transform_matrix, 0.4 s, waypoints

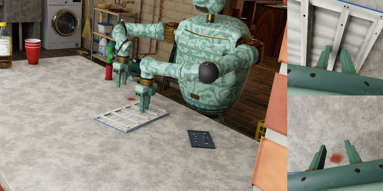R 414 -301 823, 0 0 -100, -97 -23 0, 44. L 477 -60 781, 1 0 -100, -99 -11 -1, 27. Base. Camera 1642 1023 1415, -69 -64 -34, -70 70 9
right matrix: 0.227 -0.974 -0.002 0.414 -0.974 -0.227 -0.003 -0.301 0.003 0.003 -1.000 0.823; gripper: 0.044
left matrix: 0.109 -0.994 0.009 0.477 -0.994 -0.109 -0.002 -0.060 0.003 -0.009 -1.000 0.781; gripper: 0.027
base: 0.000 0.000 0.000

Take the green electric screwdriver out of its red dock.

right matrix: 0.228 -0.974 -0.002 0.414 -0.974 -0.228 -0.003 -0.301 0.003 0.003 -1.000 0.823
left matrix: 0.109 -0.994 0.010 0.477 -0.994 -0.109 -0.003 -0.062 0.004 -0.009 -1.000 0.823; gripper: 0.044
